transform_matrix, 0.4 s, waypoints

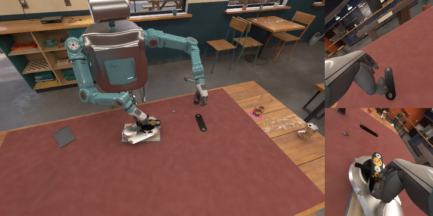R 459 56 69, -9 -3 -100, 64 76 -8, 7, tips 18 31 106, 18 62 108, 6 45 63. L 470 453 146, 13 -17 -98, -97 -22 -9, 18, tips 17 -24 106, 17 -70 108, 6 -44 74. Base. Camera 1102 0 850, -67 21 -71, 29 96 1
right matrix: -0.762 0.641 -0.091 0.459 0.645 0.764 -0.027 0.056 0.052 -0.080 -0.995 0.069; gripper: 0.007; thumb: 0.018 0.031 0.106; index: 0.018 0.062 0.108; middle: 0.006 0.045 0.063
left matrix: 0.196 -0.972 0.130 0.470 -0.962 -0.217 -0.167 0.453 0.190 -0.092 -0.977 0.146; gripper: 0.018; thumb: 0.017 -0.024 0.106; index: 0.017 -0.070 0.108; middle: 0.006 -0.044 0.074
base: 0.000 0.000 0.000

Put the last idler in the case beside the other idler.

right matrix: -0.762 0.641 -0.090 0.458 0.645 0.763 -0.027 0.056 0.052 -0.079 -0.996 0.068; gripper: 0.012; thumb: 0.017 0.027 0.107; index: 0.018 0.066 0.108
left matrix: 0.192 -0.973 0.128 0.470 -0.963 -0.212 -0.167 0.452 0.190 -0.091 -0.978 0.147; gripper: 0.017; thumb: 0.016 -0.024 0.106; index: 0.017 -0.069 0.107
base: 0.000 -0.001 0.000
